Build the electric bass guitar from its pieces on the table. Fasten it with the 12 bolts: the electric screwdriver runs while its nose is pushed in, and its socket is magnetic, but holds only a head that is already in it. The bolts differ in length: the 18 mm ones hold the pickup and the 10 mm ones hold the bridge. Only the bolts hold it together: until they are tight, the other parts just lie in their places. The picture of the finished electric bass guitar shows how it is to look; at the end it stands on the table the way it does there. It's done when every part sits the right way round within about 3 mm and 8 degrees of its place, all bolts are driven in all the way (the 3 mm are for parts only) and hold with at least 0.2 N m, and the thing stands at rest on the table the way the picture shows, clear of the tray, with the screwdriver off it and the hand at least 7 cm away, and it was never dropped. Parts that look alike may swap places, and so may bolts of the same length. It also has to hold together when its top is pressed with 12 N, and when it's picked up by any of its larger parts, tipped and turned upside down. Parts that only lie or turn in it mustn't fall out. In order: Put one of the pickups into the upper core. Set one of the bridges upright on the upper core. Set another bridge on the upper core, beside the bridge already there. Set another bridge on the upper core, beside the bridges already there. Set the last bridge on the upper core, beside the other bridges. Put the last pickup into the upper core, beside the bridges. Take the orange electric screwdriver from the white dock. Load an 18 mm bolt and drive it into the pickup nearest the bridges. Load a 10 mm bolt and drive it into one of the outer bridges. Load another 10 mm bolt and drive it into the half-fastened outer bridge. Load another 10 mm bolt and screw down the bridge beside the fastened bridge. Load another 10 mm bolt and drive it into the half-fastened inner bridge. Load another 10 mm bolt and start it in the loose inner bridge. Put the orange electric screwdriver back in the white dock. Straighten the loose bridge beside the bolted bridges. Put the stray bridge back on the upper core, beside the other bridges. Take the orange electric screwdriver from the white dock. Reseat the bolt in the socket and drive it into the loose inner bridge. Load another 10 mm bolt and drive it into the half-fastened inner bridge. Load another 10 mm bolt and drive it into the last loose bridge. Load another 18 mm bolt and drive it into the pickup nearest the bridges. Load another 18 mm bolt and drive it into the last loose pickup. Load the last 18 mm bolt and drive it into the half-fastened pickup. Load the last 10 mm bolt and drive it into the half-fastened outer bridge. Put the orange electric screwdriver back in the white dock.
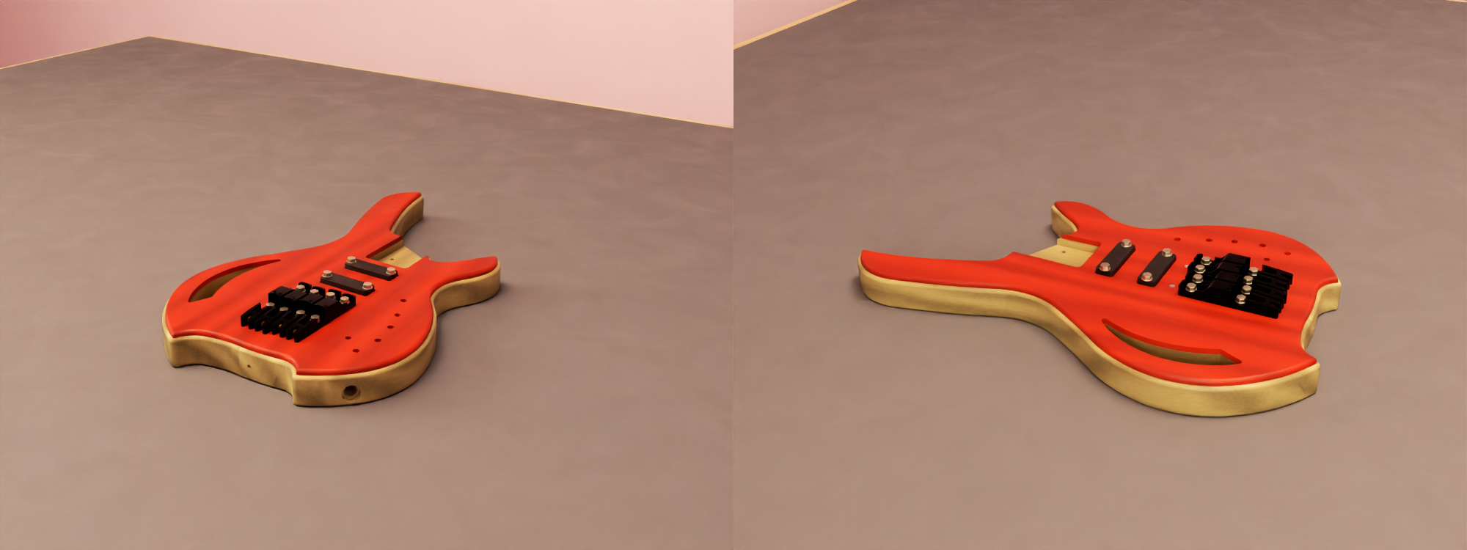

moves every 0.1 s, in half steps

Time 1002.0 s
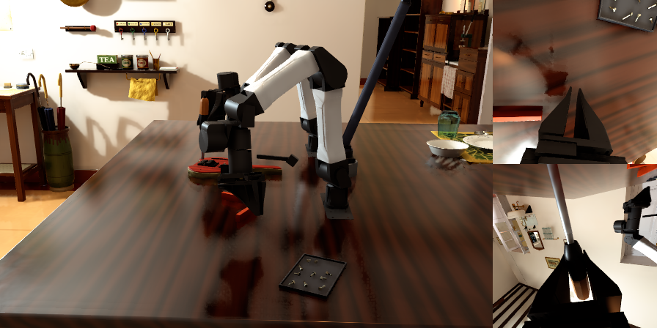C517 R466589639457507410590508457029 L512618516507596474451480415012

L568510391526404511500
L572510396528402512500
L572508399527400514500
L569506400527398514500
L566506402524400514500
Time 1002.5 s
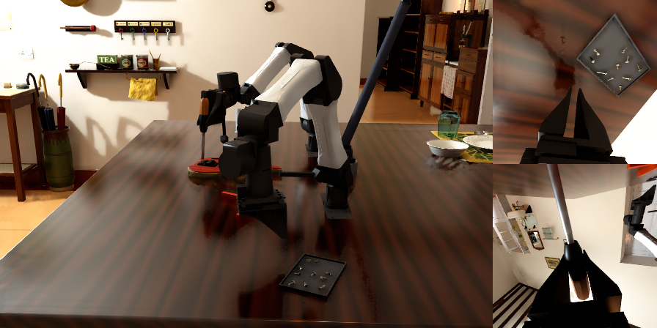C517 R466589639457507410590508457029 L526619488508599492516491402012

L562508404521406515500
L554514418518422513500
L543522438513442509500
L528526463511464505500
L512526486
